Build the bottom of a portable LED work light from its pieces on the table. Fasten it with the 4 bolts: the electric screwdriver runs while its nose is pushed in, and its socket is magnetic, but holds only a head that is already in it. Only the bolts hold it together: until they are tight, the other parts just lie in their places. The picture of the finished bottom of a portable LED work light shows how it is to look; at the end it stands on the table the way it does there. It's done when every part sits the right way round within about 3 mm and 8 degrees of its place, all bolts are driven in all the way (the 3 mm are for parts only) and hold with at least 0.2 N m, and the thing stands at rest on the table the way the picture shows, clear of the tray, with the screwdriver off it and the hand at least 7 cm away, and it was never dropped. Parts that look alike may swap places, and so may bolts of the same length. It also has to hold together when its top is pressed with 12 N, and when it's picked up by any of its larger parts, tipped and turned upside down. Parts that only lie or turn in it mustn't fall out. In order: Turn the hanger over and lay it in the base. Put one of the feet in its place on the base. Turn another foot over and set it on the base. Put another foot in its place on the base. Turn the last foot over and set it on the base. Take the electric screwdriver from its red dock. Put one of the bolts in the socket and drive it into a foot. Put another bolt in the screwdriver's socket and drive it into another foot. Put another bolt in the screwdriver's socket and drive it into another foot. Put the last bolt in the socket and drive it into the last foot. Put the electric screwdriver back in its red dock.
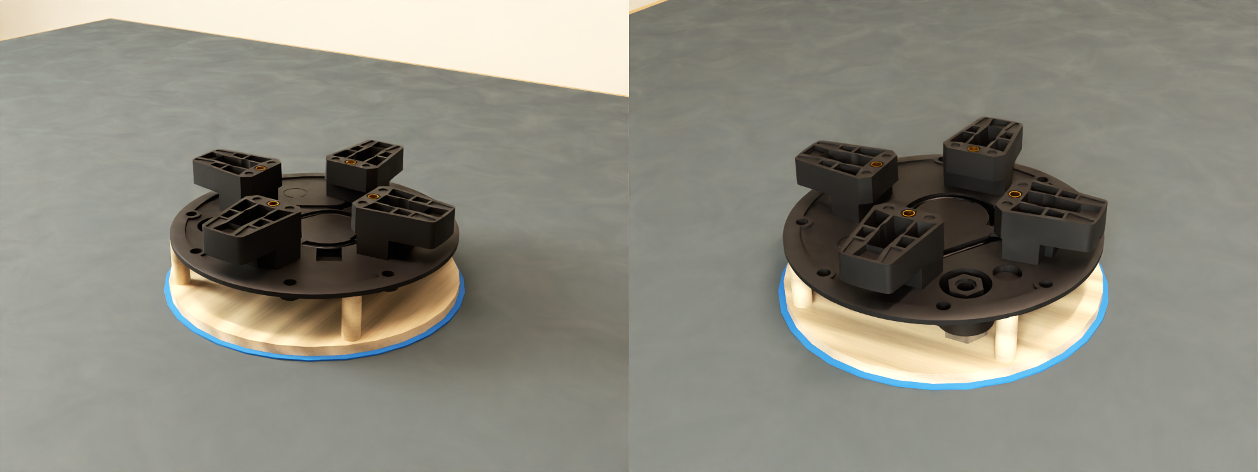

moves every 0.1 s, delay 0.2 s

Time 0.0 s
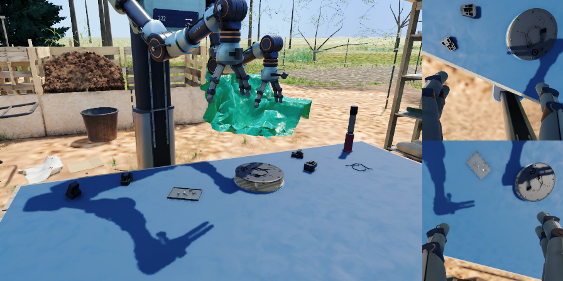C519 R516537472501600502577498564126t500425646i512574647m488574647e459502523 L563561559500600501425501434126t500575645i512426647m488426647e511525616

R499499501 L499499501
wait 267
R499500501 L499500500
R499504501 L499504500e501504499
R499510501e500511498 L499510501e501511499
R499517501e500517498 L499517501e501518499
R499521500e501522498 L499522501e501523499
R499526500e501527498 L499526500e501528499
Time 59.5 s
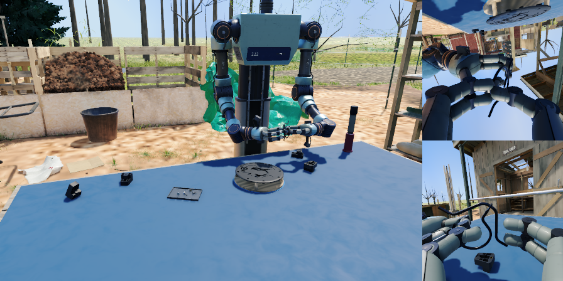C519 R580591547583482447448507415028t500477630i512522630m488522630e518565650 L584593561410494456544479413000t500507629i512493630m488493631e628565660

Ri500495500m500495500
Rt500503500i500495500m500495500
Ri500495500m500495500
Rt500503500i500495500m500495500
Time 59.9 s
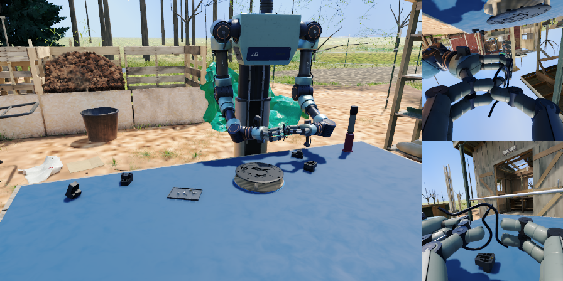C519 R580590548583483447448507415020t500481630i512518630m488518630e518565650 L584593561410494456544479413000t500507629i512493630m488493631e628565660

Rt500503500i500495500m500495500 L500499501
Rt500504500i500498500m500495500
Rt500504500i500501500m500501500
R500499501t500500499i500499499m500499499
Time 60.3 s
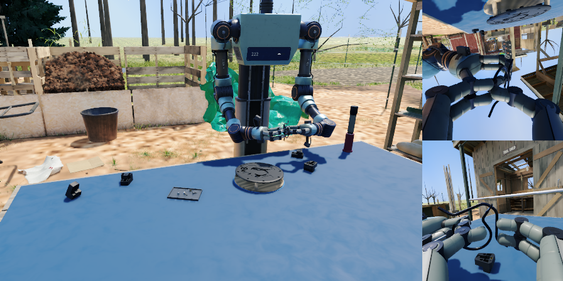C519 R580590548583482447448507415012t500484630i512513631m488513631e518565650 L584593561410494456544479413000t500507629i512493630m488493630e628565660

Rt500502497i500497498m500497498
Ri500496498
Rt500503498i500495498m500496498
Rt500504498m500496498
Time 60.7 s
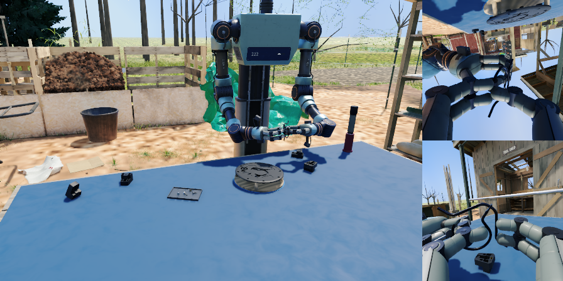C519 R580590548583483447448507415010t500485629i512513630m488512631e518565650 L584593561410494456544479413000t500507629i512493630m488493630e628565660

hold
Rm500495498
Ri500495498
hold
hold
Rt500505497
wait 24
Lt500496497i500502499m500503498
Lt500499499i500501500m500501500
Lt500501500i500499500m500499500
Rt500504498 Lt500502500i500498500m500498500
Lt500504500i500496500m500496500
Lt500505500i500495500m500495500
Lt500511500i500489500m500488500
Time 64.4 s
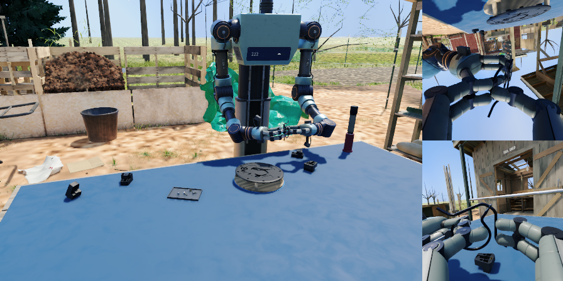C519 R580590548583482447448507415009t500485629i512512630m488511631e518565650 L584593561410494456544479413000t500507628i512492630m488492630e629565660

Lt500510501i500491500m500491500
Lm500494500
hold
hold
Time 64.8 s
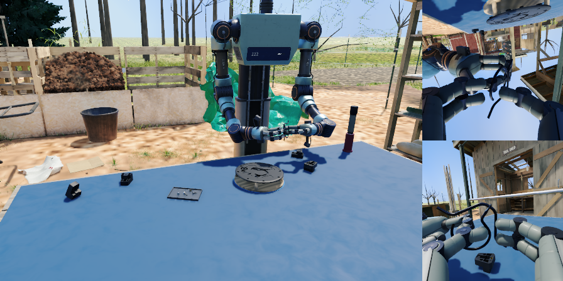C519 R580590548583483447448507415009t500485630i512512631m488511631e518565650 L584593561410494456544479413019t500518629i512482630m488482630e628565660

hold
L501499502
L507500504
L512501507
L514501508
L513500507
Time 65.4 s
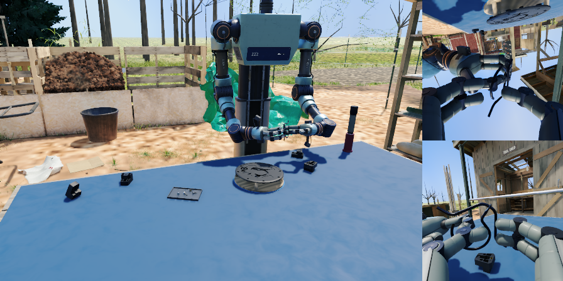C519 R580590548583482447448507415009t500485630i512512631m488511631e518565650 L584593562410494456544479413022t500520629i512481630m488481630e629565661

L508499505
hold
hold
hold
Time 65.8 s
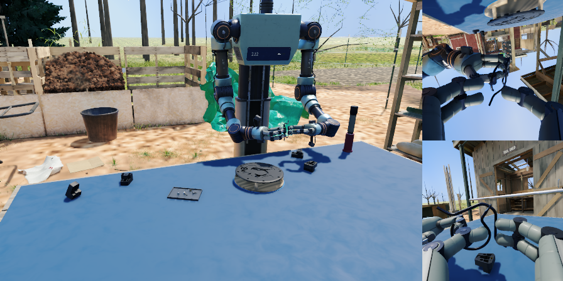C519 R580590548583483447448507415009t500485630i512512631m488511631e518565650 L590594564410494456544479413022t500520629i512481630m488481630e633565663

hold
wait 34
R497500502499500501500
R490501505498499502500 L501499501
R486500504494498506500 L502499502
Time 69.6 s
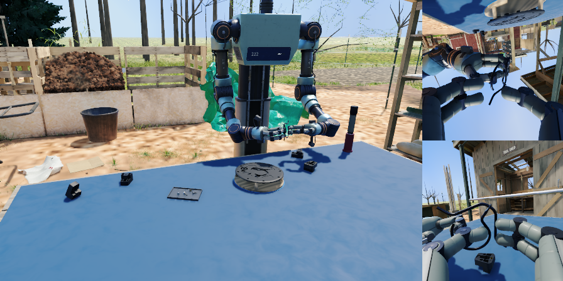C519 R580590548583483447448507415009t500485630i512512631m488511631e518565650 L590594564410494456544479413022t500520629i512481630m488481630e633565663

R488499499487495512500 L502499502
R491497493482493516500 L502499502
R492497490479491519500 L502499501
R492497490478491520500 L502500502
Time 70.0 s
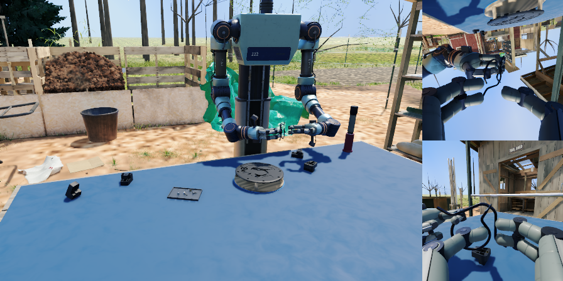C519 R576590548587486452451493413009t500485630i512512631m488511631e513565649 L591594565410494456544479413022t500520629i512481630m488481630e634565663

R492496491478490520500 L503500502
R492496492478489519500 L503499503
R492497492478488519500 L503498502
R493498491478488518500 L503499502
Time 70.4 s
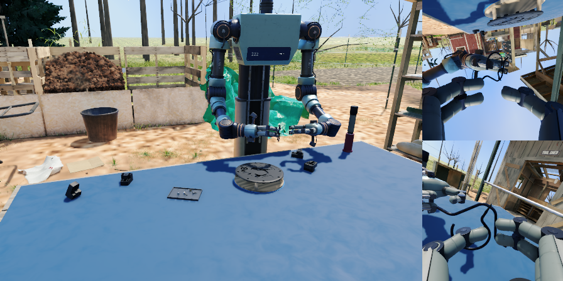C519 R573589545594499467470454417009t500485630i512512631m488511631e507565640 L592594565410494456544479413022t500520629i512481630m488481630e635565663

R492498491478487518500 L504500502
R492500491478487518500 L504500503
R493500491478486518500 L504499503
R494500492479485517500 L503499503
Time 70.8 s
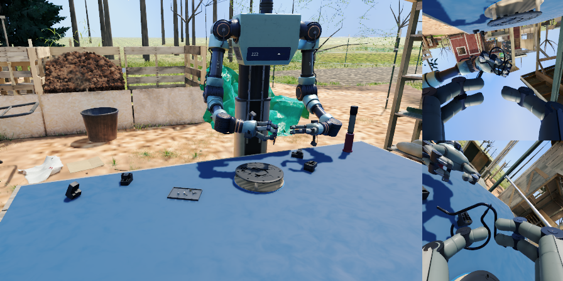C519 R571589542597517482501425434009t500485630i512512631m488511631e503563631 L593594566410494456544479413022t500520629i512481630m488481630e636565664

R493501492480485517500 L504499503
R492502491480485517500 L504499503
R493503491481484517500 L504499503
R493504491481482518500 L504500504
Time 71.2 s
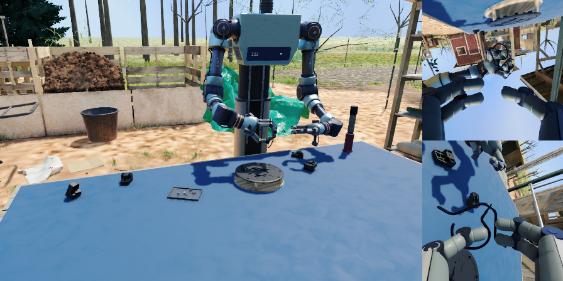C519 R568590539592538494534412466009t500485630i512512630m488511631e503561622 L595594567410494456544479413022t500520629i512481630m488481630e637565665

R493505491482482518500 L504500503
R493506491482481518500 L504500503
R493507492484481517500 L504499503
R493508492484480518500 L503499503
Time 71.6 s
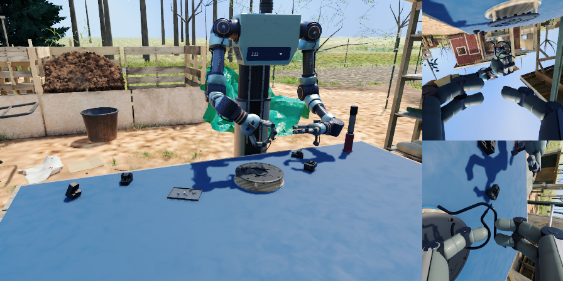C519 R565593535580560502560420503009t500485630i512512630m488511631e507559613 L596594567410494456544479413022t500520629i512481630m488481630e638565665

R493509492485480518500 L503499503
R494510491486480518500 L503499503
R493511490487479519500 L503499502
R493513490488479520500 L502499502
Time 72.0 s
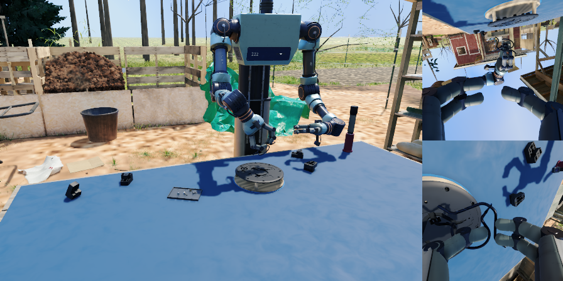C519 R562598533563577506571439535009t500485630i512512630m488511631e513556607 L598594568410494456544479413022t500520629i512481630m488481630e639565666

R494514491490479521500 L502500502
R494514491491478521500 L502500503
R493515491492479521500 L502499502
R493517492494481519500
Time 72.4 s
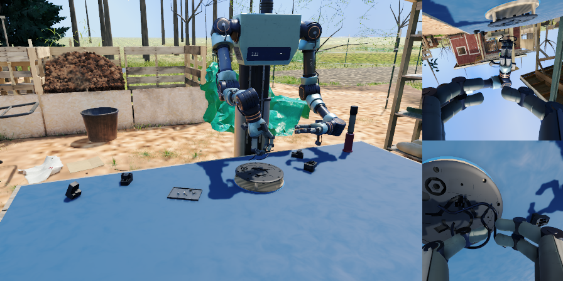C519 R558605529537593506568468566009t500485630i512512630m488510630e523553603 L599594569410494456544479413022t500520629i512481630m488481630e640564666

R495518494496486515500 L501499501
R496519497497491510500
R498517499 L501499502
R499513500
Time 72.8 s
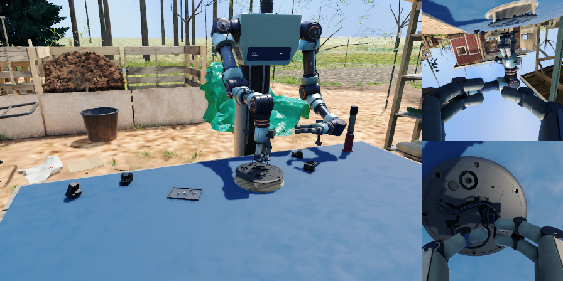C519 R554614525506600504549494587009t500485630i512512630m488510630e531550600 L600594569410494456544479413022t500520629i512481630m488481630e641564667

R499506501
hold
hold
hold
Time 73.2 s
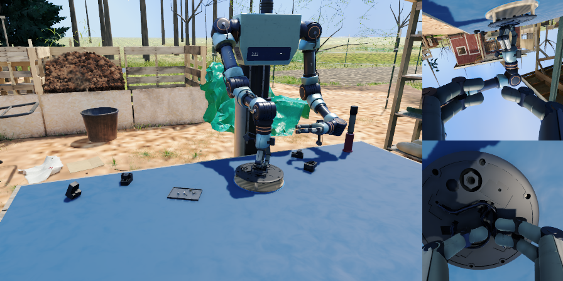C519 R553620525502600502546497589009t500485630i512512630m488510630e532549599 L600594569410494456544479413022t500520629i512481630m488481630e641564667

hold
hold
hold
hold
hold
Rm500497498
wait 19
R500501501500499500500
R501502500500498500500
R501503500500497500500
R501503501
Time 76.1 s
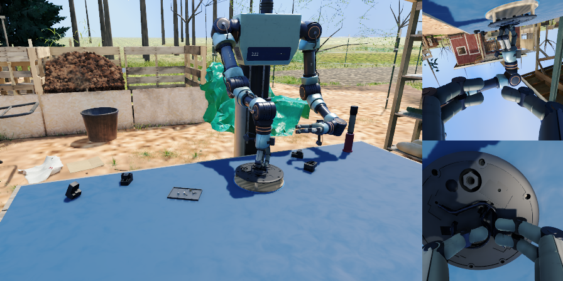C519 R553620525502600502546497589009t500485630i512512630m488510630e532549599 L600594569410494456544479413022t500520629i512481630m488481630e641564667

R500502501500499500500
R500501501
R499502501
R499502500
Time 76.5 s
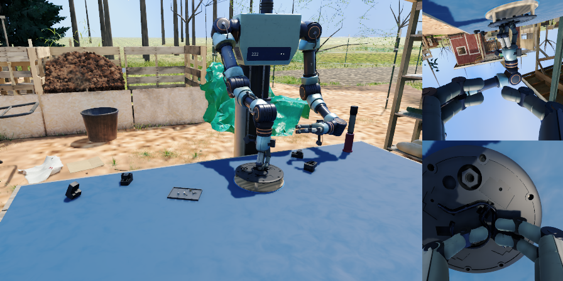C519 R554622525502600503543497590009t500485630i512512630m488510630e532548598 L600594569410494456544479413022t500520629i512481630m488481630e641564667

R500499501
hold
hold
Ri500495497
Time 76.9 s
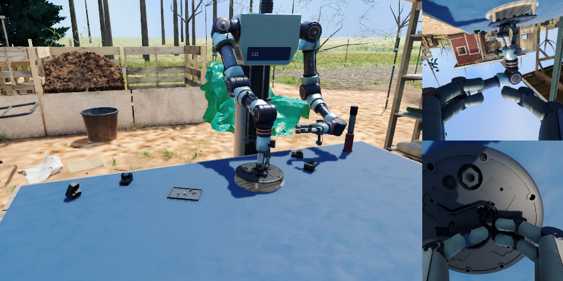C519 R553622525502600503543497590009t500485629i512512630m488510630e532548598 L600594570410494456544479413022t500520629i512481630m488481630e641564667

R499499501
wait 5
Rt500503499i500496498m500498499
Rt500501500i500499500m500499500
Rt500499500i500501500m500501500
Rt500498500i500502500m500502500
Rt500496500i500504500m500504500
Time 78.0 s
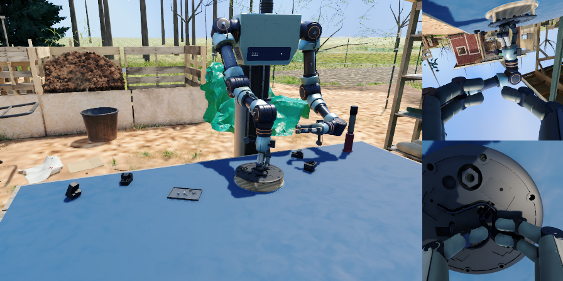C519 R553622525502600503543497590009t500485629i512512631m488510631e532548598 L600594569410494456544479413022t500520629i512481630m488481630e641564667

Rt500495500i500505500m500505500
Rt500494500i500506500m500507500
hold
hold
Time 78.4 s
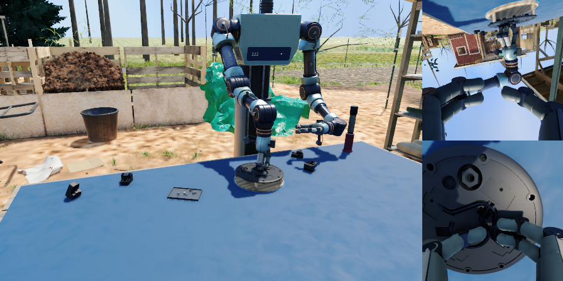C519 R553622525502600503543497590015t500482629i512515631m488514631e532548598 L600594569410494456544479413022t500520629i512481630m488481630e641564667

Rt500499500
Rt500501500
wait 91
R500497501
R499489502 L500497499498501498500
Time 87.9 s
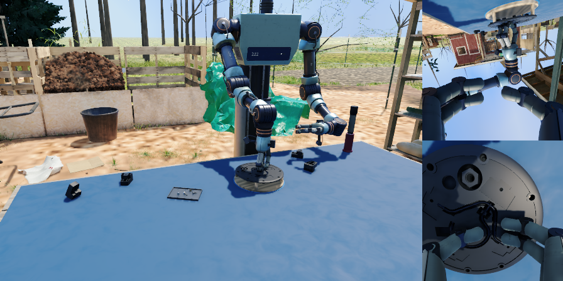C519 R553622525502600503543497590023t500479629i512519630m488519631e532548598 L600594569410494456544479413022t500520629i512481630m488481630e641564667

R497482506 L500494498497502496500
R491480518500499500500 L500492497496502495500
R484482531 L500491496495503494500
R480485539500499499500 L500490496494504492500
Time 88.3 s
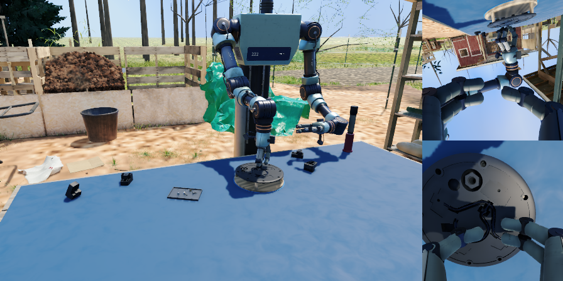C519 R553617526502600502543497590023t500479629i512519630m488519631e532549600 L600593569409496458542475413022t500520629i512481630m488481630e642564666

R477488544500498499500 L500487494493504490500
R477490545501497500500 L501485493492504489500
R477491545501497501500 L501484493491504489500
R477490544501496501500 L501485493491504489500
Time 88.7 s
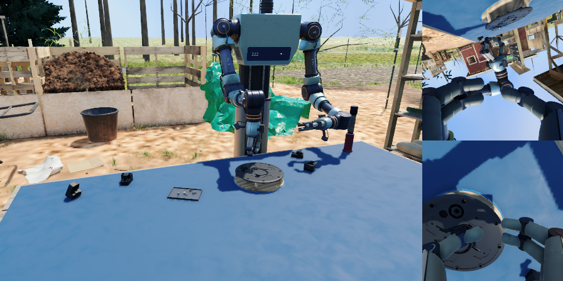C519 R544612543503600502541497591023t500479629i512519630m488519631e528559616 L601589566407504463533462414022t500520629i512481630m488481630e643564664

R476489543500496501500 L501485493492503489500
R477489542500495501500 L500487494493502489500
R479490543501495501500 L500489495493502490500
R481491540501495501500 L500491496494502493500
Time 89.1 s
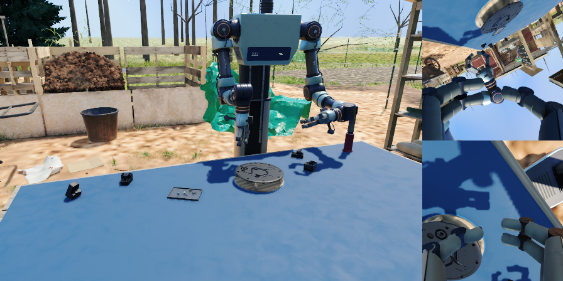C519 R535608559502600502536498593023t500479629i512519630m488519631e522564634 L602584563407513466523449417022t500520629i512481630m488481630e645564661

R483492535500495500500 L500492496495501494500
R487494524500496500500 L500494497497501495500
R491496516501497500500 L500495498498501497500
R495498508
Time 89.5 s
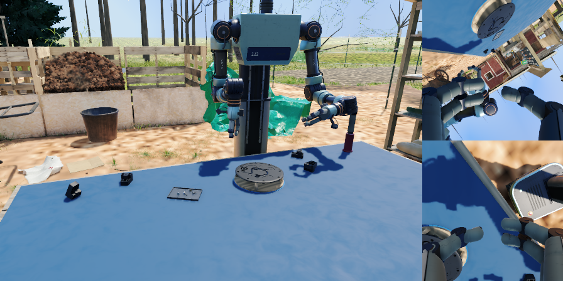C519 R526604577501600501528498596023t500479629i512519630m488519631e514565649 L602580560408522467513439422022t500520629i512481630m488481630e646564659

hold
hold
hold
hold
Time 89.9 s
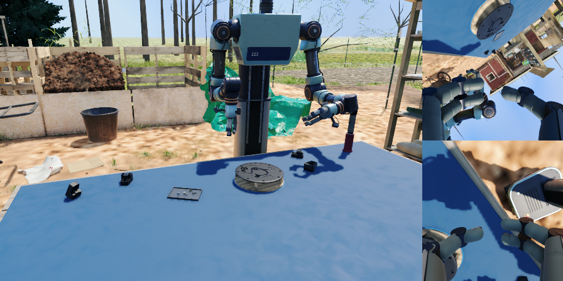C519 R524603580501600502526498596023t500479629i512519630m488519631e511565653 L602580560408524467512438423022t500520629i512481630m488481630e646564658

hold
B501496501
B502489502
B503481503
B505473505
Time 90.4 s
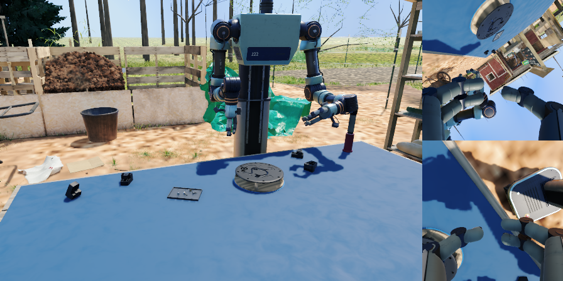C519 R524603579500600502526498596023t500479629i512519630m488519631e510565652 L602580560408523467512438423022t500520629i512481630m488481630e646564658

B507466506
B508459507
B509454509
B510448510
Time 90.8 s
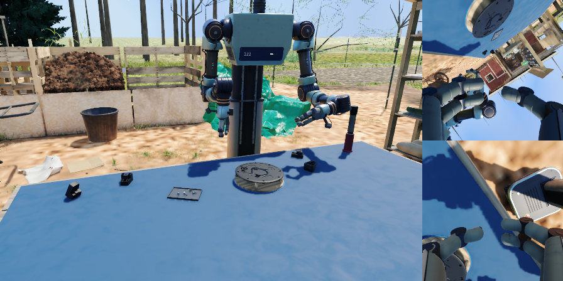C519 R513603574500600502525498597023t500479629i512519630m488519631e500565648 L591580556409523466513438423022t500520629i512481630m488481630e635564655

B511442511
B511439511
B512435512
B513432513
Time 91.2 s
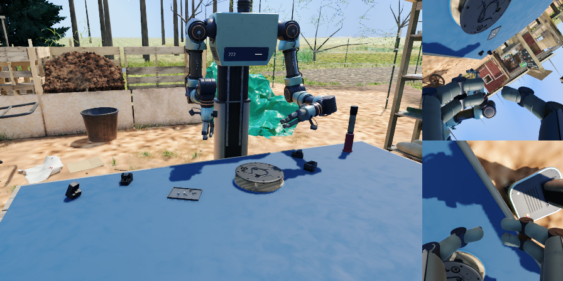C519 R494603564500600503522498598023t500479629i512519630m488519631e480565638 L573580548410523463515438423022t500520629i512481630m488481630e615564649

B514431513
B514430513
B514430513
B514429513
